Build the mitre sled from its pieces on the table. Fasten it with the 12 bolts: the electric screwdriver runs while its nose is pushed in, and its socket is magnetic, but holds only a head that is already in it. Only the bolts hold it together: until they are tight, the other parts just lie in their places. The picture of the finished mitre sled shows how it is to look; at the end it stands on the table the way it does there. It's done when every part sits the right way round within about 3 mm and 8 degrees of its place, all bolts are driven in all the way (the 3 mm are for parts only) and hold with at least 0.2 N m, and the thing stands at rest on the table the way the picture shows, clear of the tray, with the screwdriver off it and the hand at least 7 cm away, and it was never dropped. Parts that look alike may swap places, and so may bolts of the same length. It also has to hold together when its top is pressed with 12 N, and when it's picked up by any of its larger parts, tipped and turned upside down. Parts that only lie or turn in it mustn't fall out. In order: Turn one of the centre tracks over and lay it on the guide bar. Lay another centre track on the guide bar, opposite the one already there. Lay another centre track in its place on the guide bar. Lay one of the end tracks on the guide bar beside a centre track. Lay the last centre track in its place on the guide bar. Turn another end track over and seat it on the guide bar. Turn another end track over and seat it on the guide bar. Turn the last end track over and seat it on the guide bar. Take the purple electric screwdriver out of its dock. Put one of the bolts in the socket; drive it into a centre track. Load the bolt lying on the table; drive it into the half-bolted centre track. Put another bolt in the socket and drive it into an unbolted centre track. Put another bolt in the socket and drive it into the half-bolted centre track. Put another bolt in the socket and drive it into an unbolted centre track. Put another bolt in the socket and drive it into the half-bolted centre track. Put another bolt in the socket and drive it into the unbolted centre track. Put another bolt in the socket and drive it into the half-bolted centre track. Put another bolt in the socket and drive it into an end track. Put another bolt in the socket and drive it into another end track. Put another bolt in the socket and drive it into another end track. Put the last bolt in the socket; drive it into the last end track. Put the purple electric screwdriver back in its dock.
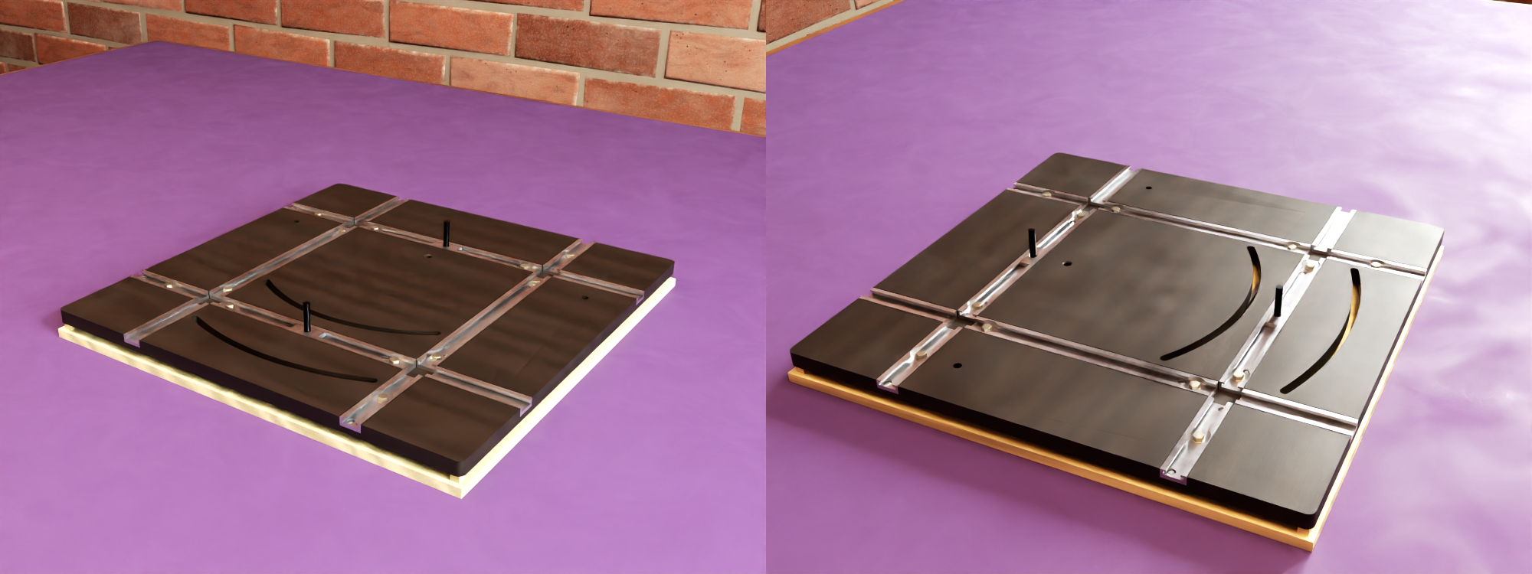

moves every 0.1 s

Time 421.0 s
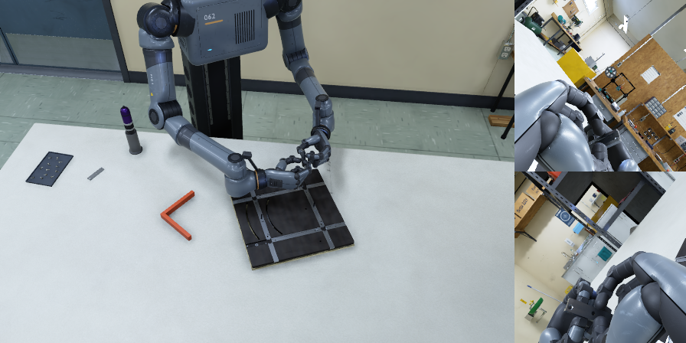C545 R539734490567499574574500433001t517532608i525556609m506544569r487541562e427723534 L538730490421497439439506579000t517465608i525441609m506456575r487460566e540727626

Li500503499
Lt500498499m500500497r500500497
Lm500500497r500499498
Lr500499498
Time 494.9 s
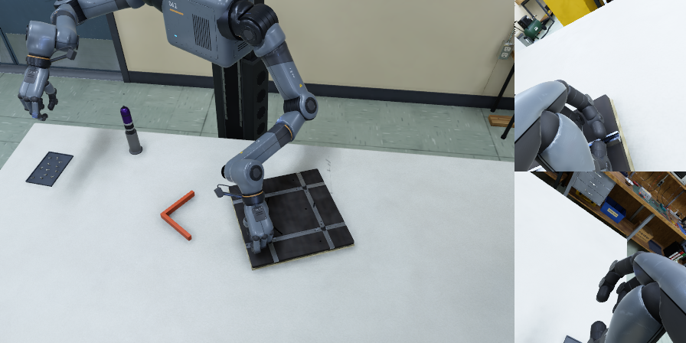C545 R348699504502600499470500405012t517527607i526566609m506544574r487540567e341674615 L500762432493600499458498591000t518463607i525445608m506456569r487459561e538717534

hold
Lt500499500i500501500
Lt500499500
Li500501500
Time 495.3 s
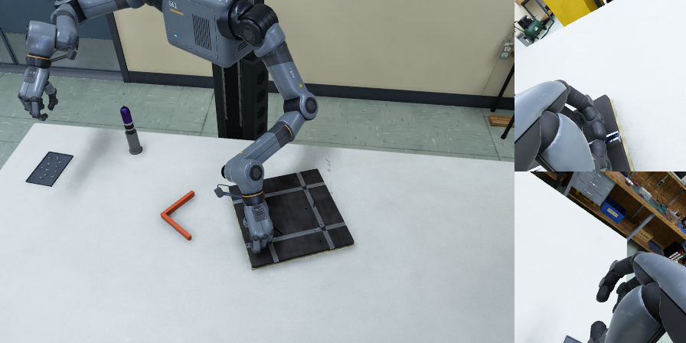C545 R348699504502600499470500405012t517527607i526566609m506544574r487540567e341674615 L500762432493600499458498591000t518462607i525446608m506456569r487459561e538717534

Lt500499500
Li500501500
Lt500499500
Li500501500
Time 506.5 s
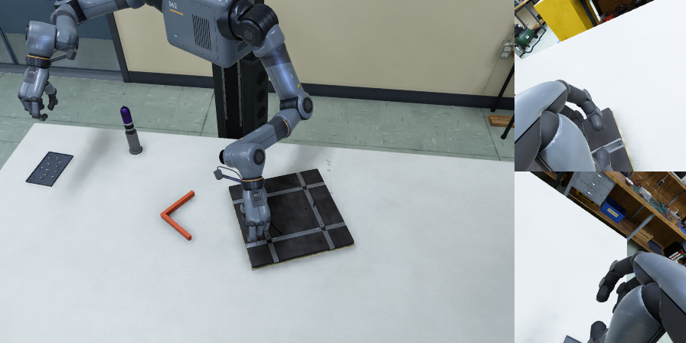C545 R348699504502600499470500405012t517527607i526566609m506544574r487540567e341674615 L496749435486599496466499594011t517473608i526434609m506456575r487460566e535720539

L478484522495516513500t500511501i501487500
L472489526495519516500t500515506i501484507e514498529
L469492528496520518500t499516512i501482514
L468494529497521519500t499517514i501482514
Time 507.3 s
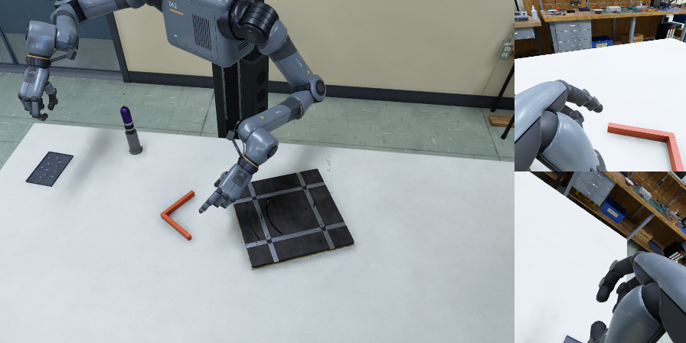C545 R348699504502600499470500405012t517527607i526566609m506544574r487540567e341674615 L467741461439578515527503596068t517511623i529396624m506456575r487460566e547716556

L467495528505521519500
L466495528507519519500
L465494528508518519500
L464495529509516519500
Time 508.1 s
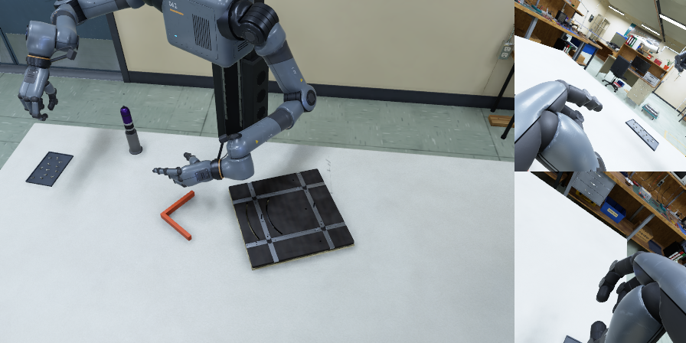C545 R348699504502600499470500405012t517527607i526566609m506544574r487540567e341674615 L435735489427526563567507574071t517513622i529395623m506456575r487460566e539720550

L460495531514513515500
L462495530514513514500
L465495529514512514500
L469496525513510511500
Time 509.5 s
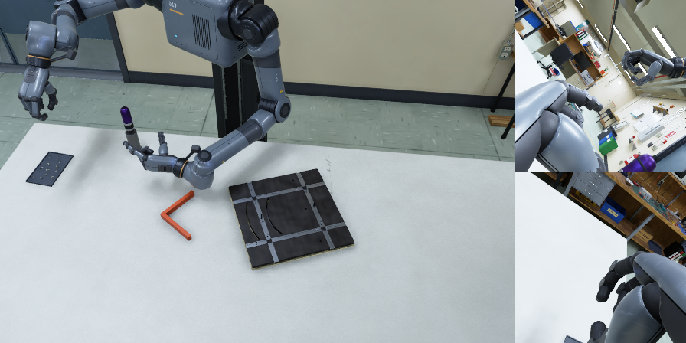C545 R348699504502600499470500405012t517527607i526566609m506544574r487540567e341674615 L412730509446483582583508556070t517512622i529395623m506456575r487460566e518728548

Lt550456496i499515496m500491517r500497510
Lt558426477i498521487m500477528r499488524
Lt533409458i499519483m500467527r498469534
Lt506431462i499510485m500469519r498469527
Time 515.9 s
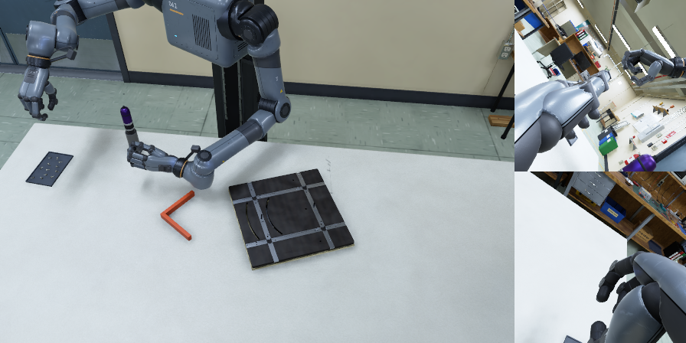C545 R348699504502600499470500405012t517527607i526566609m506544574r487540567e341674615 L411730509446483582583508556000t567405579i527419605m506415611r484421605e518728548

L489497515
L483494524
L479492529e500501509
L477493531e504499503
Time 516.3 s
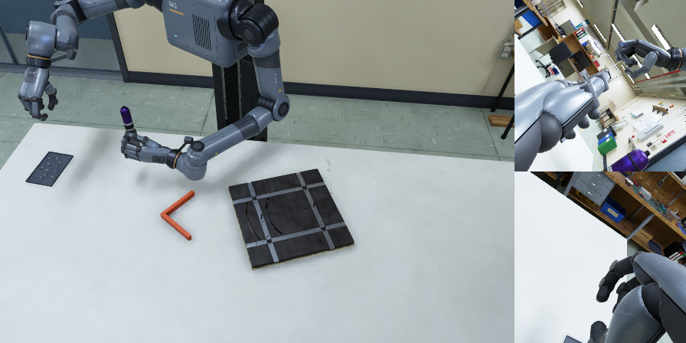C545 R348699504502600499470500405012t517527607i526566609m506544574r487540567e341674615 L404728519446483582583508556000t567405579i527419605m506415611r484421605e517729552

L478494531
L479494531
L480494530
L483494527e502500499
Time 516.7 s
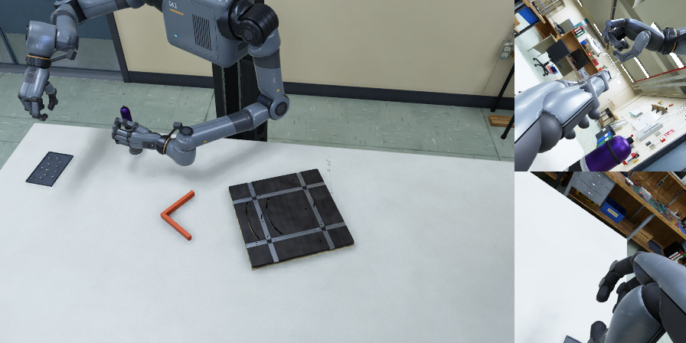C545 R348699504502600499470500405012t517527607i526566609m506544574r487540567e341674615 L395725532446483582583508556000t567405579i527419605m506415611r484421605e516729555

L486495524e505499493
L489498521
L491498520
L495499519
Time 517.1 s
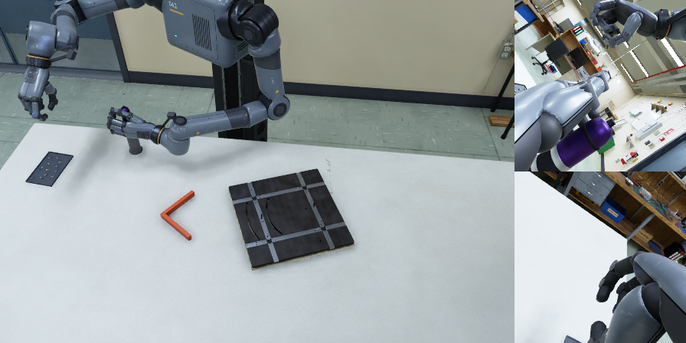C545 R348699504502600499470500405012t517527607i526566609m506544574r487540567e341674615 L390724542446483582583508556000t567405579i527419605m506415611r484421605e517729554

L499500517
L503502513
L505503508
L504502504
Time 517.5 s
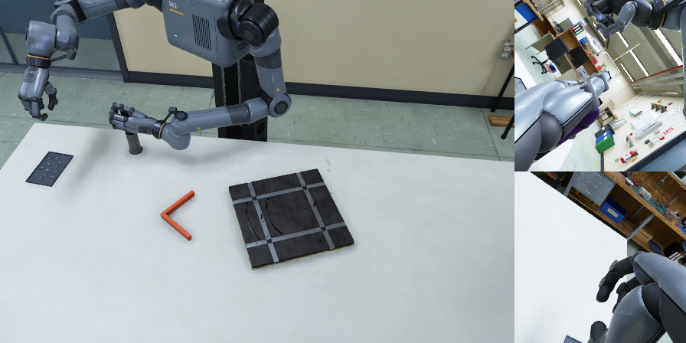C545 R348699504502600499470500405012t517527607i526566609m506544574r487540567e341674615 L390724548446483582583508556000t567405579i527419605m506415611r484421605e519728558

L502501502
L501501501
hold
hold
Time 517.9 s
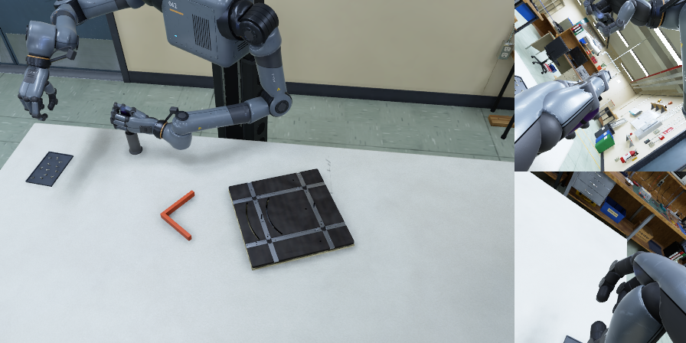C545 R348699504502600499470500405012t517527607i526566609m506544574r487540567e341674615 L391725549446483582583508556000t567405579i527419605m506415611r484421605e519728558

Li499513493m500514493r501514493
hold
Li499512493m500514492r501513492
Li499510491m500512491r500499501
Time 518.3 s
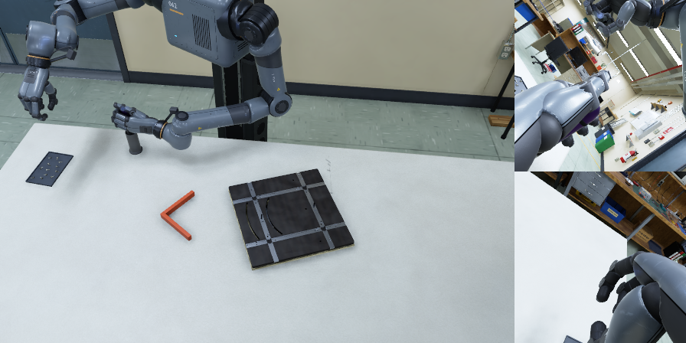C545 R348699504502600499470500405012t517527607i526566609m506544574r487540567e341674615 L391725549446483582583508556000t567405579i526432597m506430603r485435598e519728558

Li500507494m500510490
Li500498501m500509490
L500500500m500507489
L498500500m500507489
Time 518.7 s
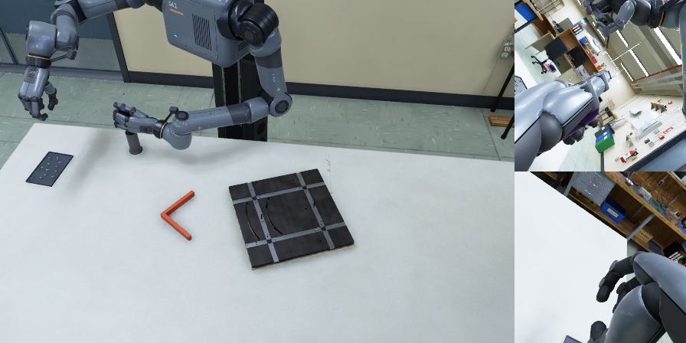C545 R348699504502600499470500405012t517527607i526566609m506544574r487540567e341674615 L391725549446483582583508556000t567405579i526433597m506441590r485431601e519728558

L497499501i500502499m500501499r500503498
L496499501i500502498m500501499
L496499500i500503498m500501498r500504497
L496499500i500503497m500501498r500504497
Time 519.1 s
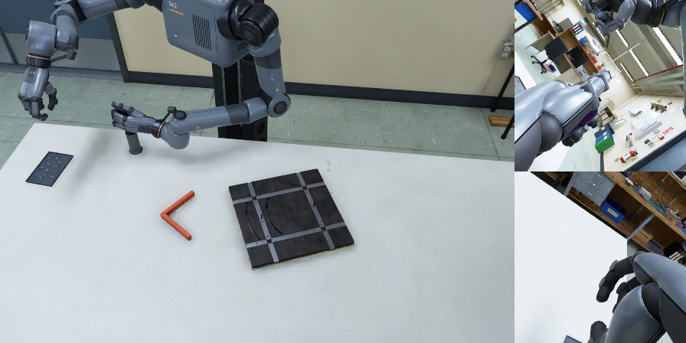C545 R348699504502600499470500405012t517527607i526566609m506544574r487540567e341674615 L389724549446483582583508556000t567405579i526435595m506444588r485434599e518729558

L496499501i500504497m500502497r500505497
L495499501i500504496m500502497r500505496
Li500504496r500504496
Lm500502497
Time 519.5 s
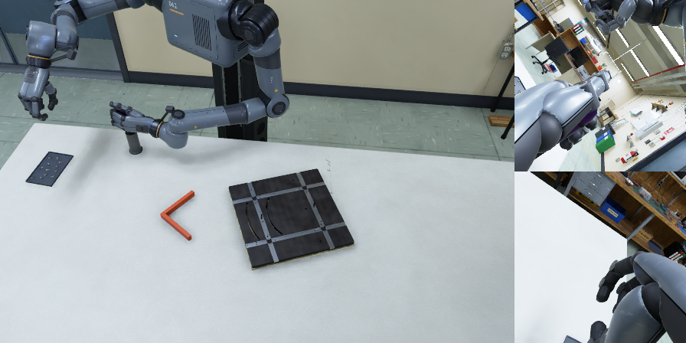C545 R348699504502600499470500405012t517527607i526566609m506544574r487540567e341674615 L388724549446483582583507556000t567405579i526439591m506446586r486440594e517729557

L499500501r500502498
Li500502498m500502497r500502498
Lr500502498
Li500502497r500502498
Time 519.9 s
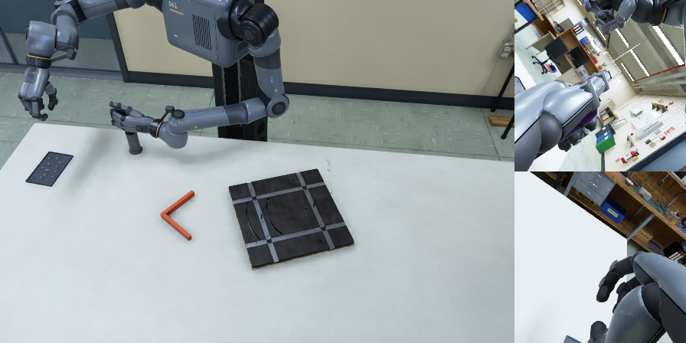C545 R348699504502600499470500405012t517527607i526566609m506544574r487540567e341674615 L388724549446483582582507556000t567405579i526441590m506448585r486442591e517729557

Li500502497m500501497r500502498
Lr500502498
L500499501i500502497m500501497r500502498
L500498501m500501497r500502498
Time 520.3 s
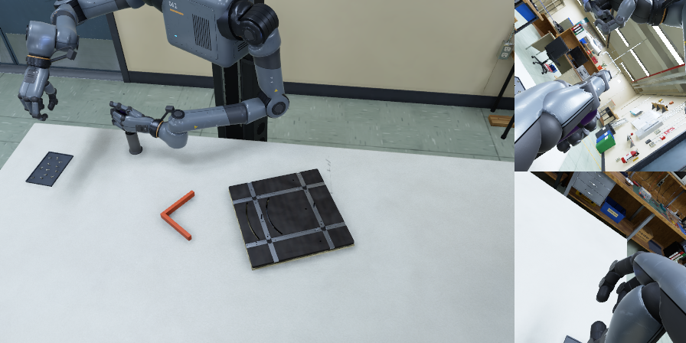C545 R348699504502600499470500405012t517527607i526566609m506544574r487540567e341674615 L388724549446483582583508556000t567405579i526442589m506449584r486444589e517729557

L500497501i500502497m500501497r500502498
L500495501m500501497r500502498
L500491501i500502497m500501497r500502498
L500487500m500501497r500502498
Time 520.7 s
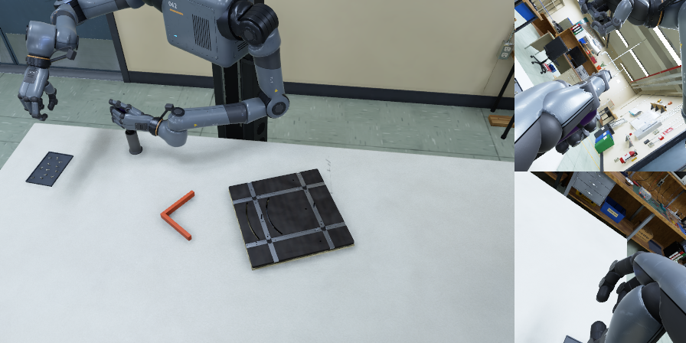C545 R348699504502600499470500405012t517527607i526566609m506544574r487540567e341674615 L387722549446483582583507556000t568405579i525443589m506450583r486447587e517729557

L500480500i500502497m500501497r500502498
L500472500m500501497r500502498
L500467500i500502497m500501497r500502498
L500464499m500501497r500501498
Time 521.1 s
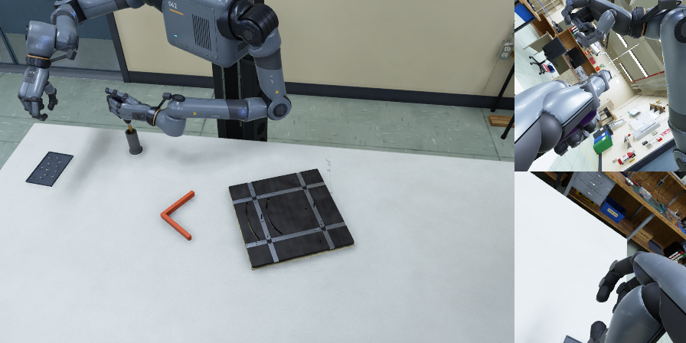C545 R348699504502600499470500405012t517527607i526566609m506544574r487540567e341674615 L387709549446483582583507556000t568405579i525444588m506451583r486449584e518728554

L499464500i500502497r500501498
L500467500m500501497r500501498
L500474500i500502497r500501498
L501482500m500501496r500501498
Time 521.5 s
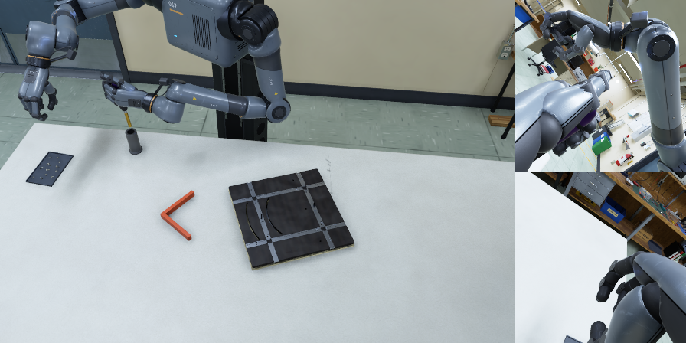C545 R348699504502600499470500405012t517527607i526566609m506544574r487540567e341674615 L387697549446483582583507556000t568405579i525445588m506452582r486450582e518728550

L501490500i500502497r500501498
Lm500501496r500501498
Li500502497r500501498
Lm500501496r500501498
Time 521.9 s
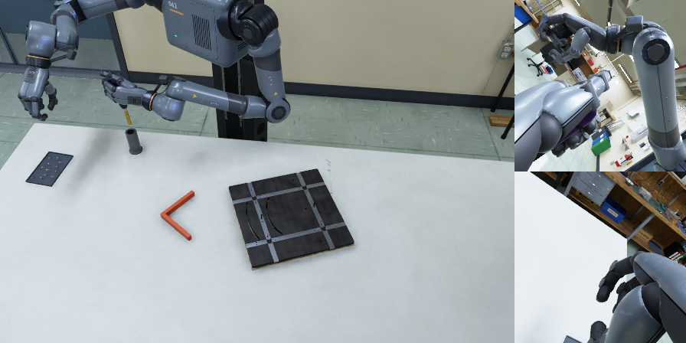C545 R348699504502600499470500405012t517527607i526566609m506544574r487540567e341674615 L387695549446483582583507556000t568405579i525446587m506453581r486451580e517728550

Lr500501498
Li500502497r500501498
Lm500501496r500501498
hold
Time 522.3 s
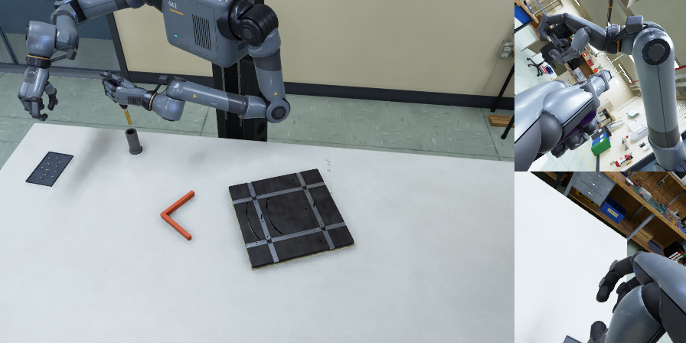C545 R348699504502600499470500405012t517527607i526566609m506544574r487540567e341674615 L387695549446483582583507556000t568405579i525447587m506454581r486452580e517728550

Li500502497r500501497
Lm500501496
hold
Li500502497r500501497
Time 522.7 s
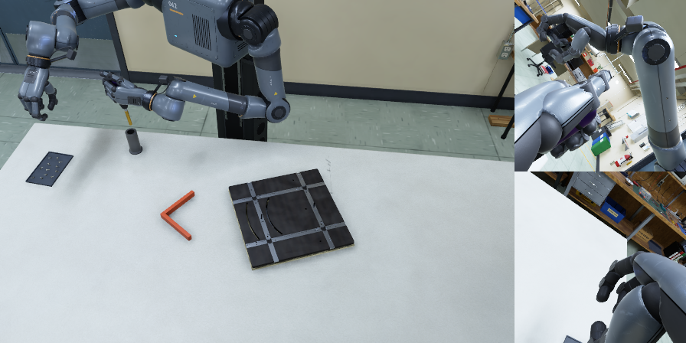C545 R348699504502600499470500405012t517527607i526566609m506544574r487540567e341674615 L387695549446483582583507556000t568405579i525448587m506455580r487453579e517728550

hold
Lm500501496
Lr500501497
Li500502497
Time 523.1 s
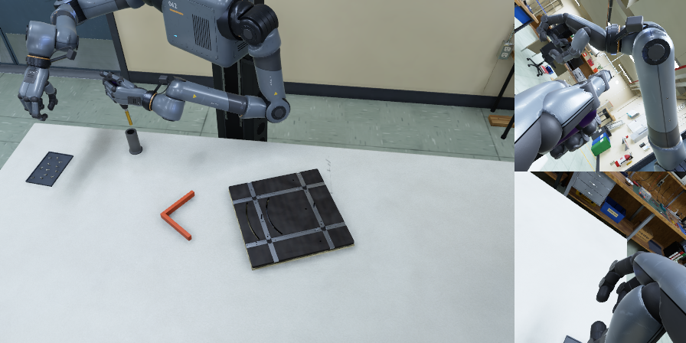C545 R348699504502600499470500405012t517527607i526566609m506544574r487540567e341674615 L387695549446483582583507556000t568405579i525449586m506456580r487454578e517728550

Lm500500496
Lr500501497
Li500502496m500500496
hold
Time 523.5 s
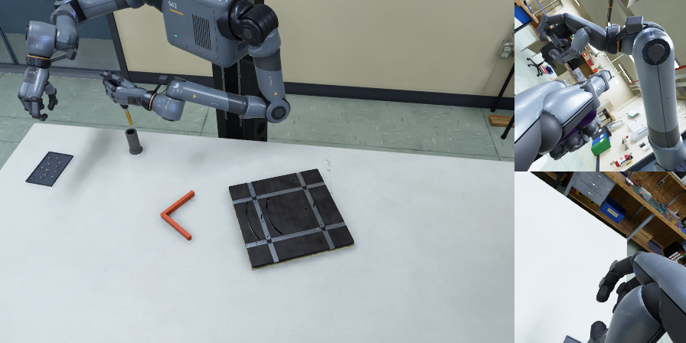C545 R348699504502600499470500405012t517527607i526566609m506544574r487540567e341674615 L387695549446483582583507556000t568405579i525450586m506457579r487455577e517728550

Lr500501497
Lm500500496
hold
hold
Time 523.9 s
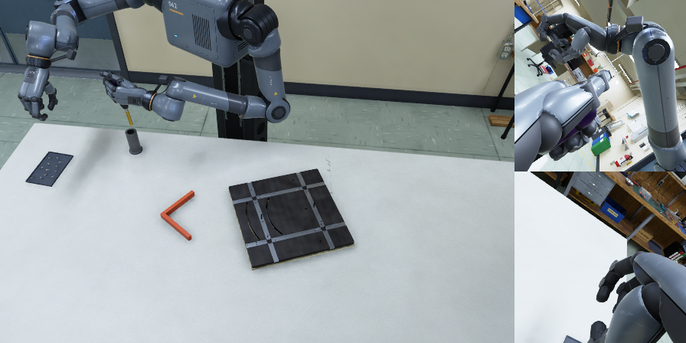C545 R348699504502600499470500405012t517527607i526566609m506544574r487540567e341674615 L387695549446483582583507556000t568405579i525450586m506457579r487456577e517728550

Lm500500495
hold
hold
Lr500501497
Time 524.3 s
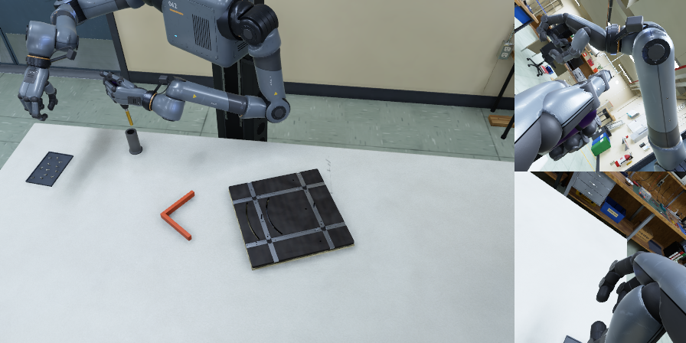C545 R348699504502600499470500405012t517527607i526566609m506544574r487540567e341674615 L387695549446483582583507556000t568405579i525451586m506458578r487456577e517728550

hold
hold
Lm500500496
hold
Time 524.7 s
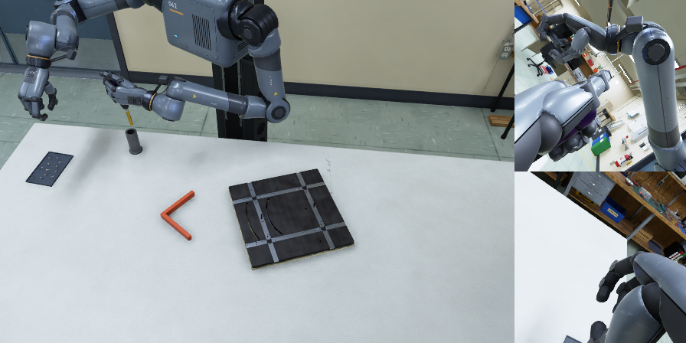C545 R348699504502600499470500405012t517527607i526566609m506544574r487540567e341674615 L387695549446483582583507556000t568405579i525451585m506458578r487457577e517728550

R501500499 B500500504
R504500495500499500500 L503499497500499500500 B500500513
R511500488500497500500 L507499492500497500500i500501497 B500500527
R518499481500495500500 L511500487499495500500 B500500540
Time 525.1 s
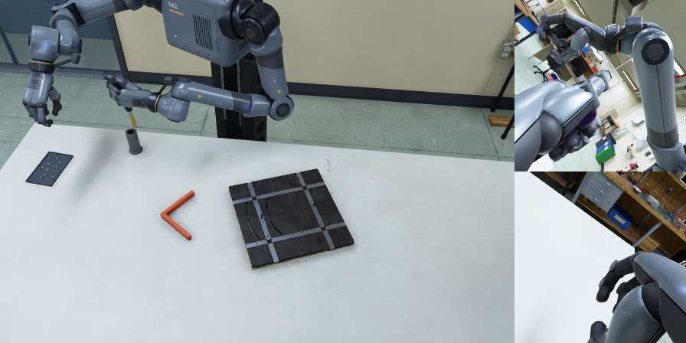C545 R356699495502600499478500403012t517527607i526566609m506544574r487540567e341674607 L392695543439482578578507562000t568405579i525451585m506458578r487457577e521728552

R522499479500495500500 L513500485499494500500 B500500551
R522499481500495500500 L513500487500495500500 B500500559
R519500486500496501500 L512499491500496500500 B500500565
R516499490499497501500 L510499494500497500500 B500500570
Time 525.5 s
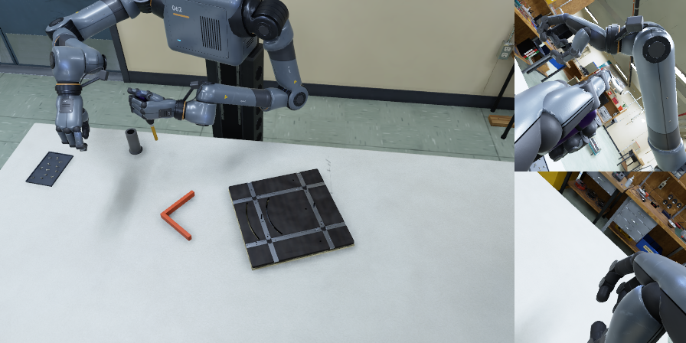C545 R388699469502600500503500400012t517527607i526566609m506544574r487540567e347675576 L411695525421482559559507580000t568405579i525451585m506458578r487457576e533727565

R513500493500497500500 L508499496500497500500 B500500574
R511499495500497500500 L506499497 B500500576
R508499497 L505500498499499499500 B500500576
B500500573
